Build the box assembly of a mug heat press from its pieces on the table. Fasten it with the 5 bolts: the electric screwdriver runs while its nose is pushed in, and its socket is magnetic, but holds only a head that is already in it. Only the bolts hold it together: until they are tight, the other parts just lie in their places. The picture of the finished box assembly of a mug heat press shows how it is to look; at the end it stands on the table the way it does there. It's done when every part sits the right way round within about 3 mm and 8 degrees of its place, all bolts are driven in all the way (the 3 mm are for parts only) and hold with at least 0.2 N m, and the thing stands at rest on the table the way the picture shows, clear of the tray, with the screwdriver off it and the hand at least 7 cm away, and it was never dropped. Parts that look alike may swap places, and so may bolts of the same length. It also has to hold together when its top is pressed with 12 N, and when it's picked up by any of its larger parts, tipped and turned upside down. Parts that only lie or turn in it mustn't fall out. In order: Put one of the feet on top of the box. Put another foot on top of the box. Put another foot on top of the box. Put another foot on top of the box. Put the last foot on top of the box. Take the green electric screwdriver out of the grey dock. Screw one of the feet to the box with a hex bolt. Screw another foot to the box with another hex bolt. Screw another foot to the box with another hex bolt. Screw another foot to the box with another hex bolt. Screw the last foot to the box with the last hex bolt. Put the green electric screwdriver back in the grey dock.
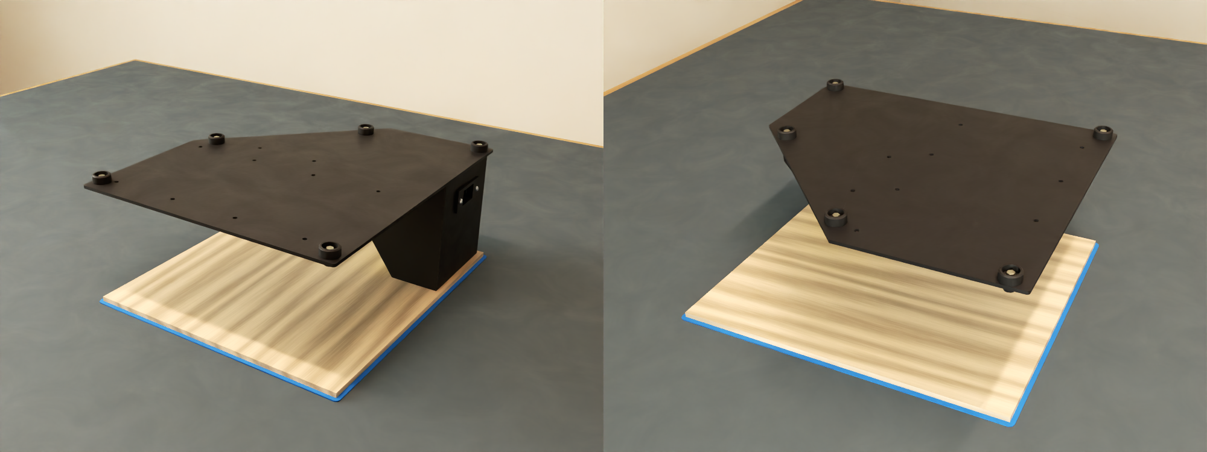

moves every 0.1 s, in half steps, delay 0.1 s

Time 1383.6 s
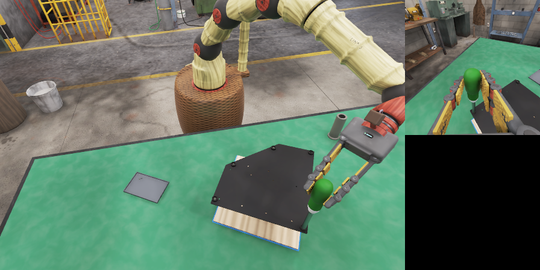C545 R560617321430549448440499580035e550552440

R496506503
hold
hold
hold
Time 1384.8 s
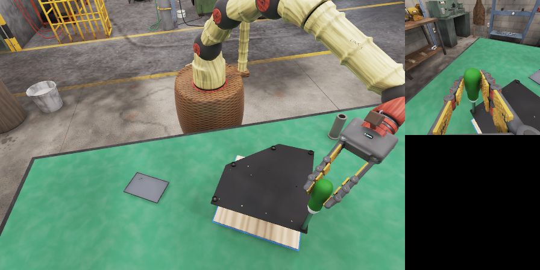C545 R560617321430549448440499580035e550553440

hold
hold
R495504502
hold
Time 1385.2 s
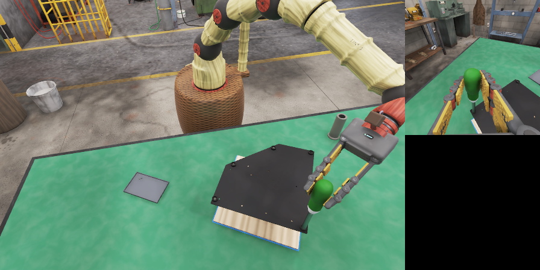C545 R560617321430549448440499580035e550553440

hold
R496506503
hold
hold
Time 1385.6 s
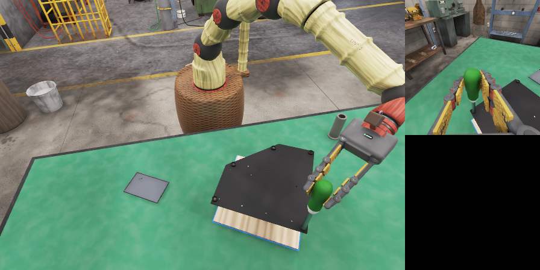C545 R560617321430549448440499580035e550553440

R496504503
hold
hold
hold
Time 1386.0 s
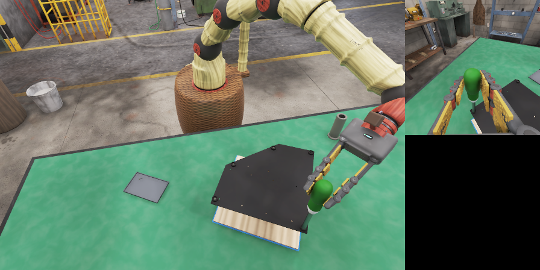C545 R560617321430549448440499580035e550553440

hold
hold
hold
hold
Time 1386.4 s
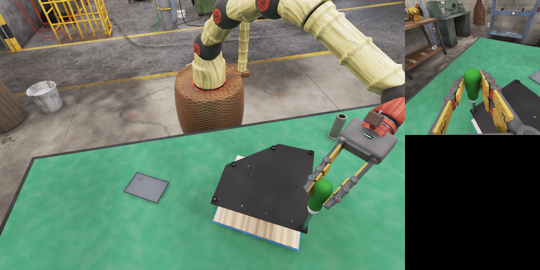C545 R560617321430549448440499580035e550553440

hold
hold
hold
hold
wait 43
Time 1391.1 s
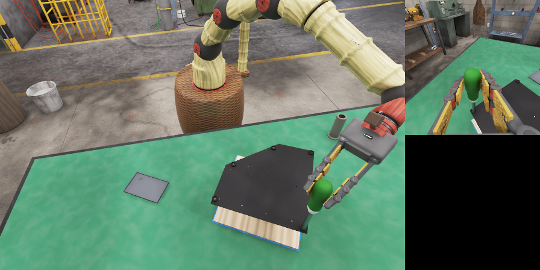C545 R560617321430549448440499580035e550553440

hold
hold
hold
hold
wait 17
